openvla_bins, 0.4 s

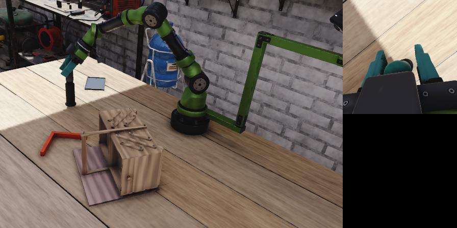R -457 -185 1336, -66 74 15, -37 -49 79, 50. Camera 708, 12 -87 -49

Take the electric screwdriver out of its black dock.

128 128 128 128 128 128 74
